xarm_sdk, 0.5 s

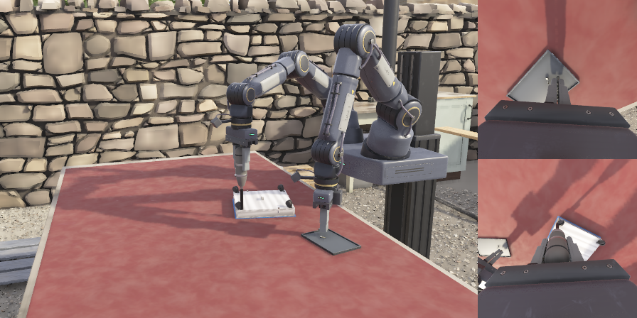R 576 133 176, 1 1 -100, 30 -95 0, 36. L 397 352 28, 1 -1 -100, -63 -77 0, 2. Base. Camera 980 1454 531, -28 -93 -24, -96 29 -2
right.set_servo_cartesian([575.9, 132.7, 175.9, -179.8, -0.5, 17.5])
right.set_gripper_position(277)
left.set_servo_cartesian([397.1, 352.4, 28.4, -180.0, -0.7, -39.3])
left.set_gripper_position(13)
base.move(0.0, 0.0, 0.0)

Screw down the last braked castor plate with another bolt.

right.set_servo_cartesian([575.9, 132.5, 171.6, -179.8, -0.7, 17.5])
right.set_gripper_position(0)
left.set_servo_cartesian([425.0, 267.4, 56.6, -175.7, -14.0, -27.7])
left.set_gripper_position(0)
base.move(0.0, -0.1, 0.0)
